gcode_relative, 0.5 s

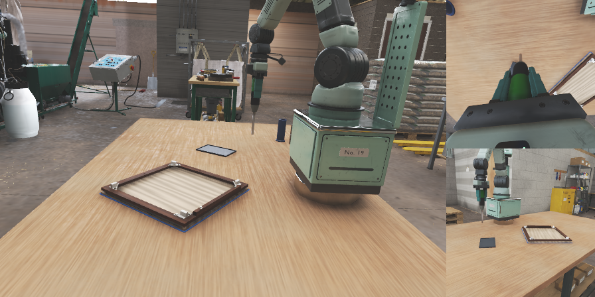R 198 -336 257, 0 0 -100, -9 100 0, 35. Camera 373 879 396, -4 -96 -29, -100 3 5

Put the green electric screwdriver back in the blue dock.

G91 G1 X-60.1 Y-97.8 Z15.3 A0.0 B0.0 C0.0 S25.1
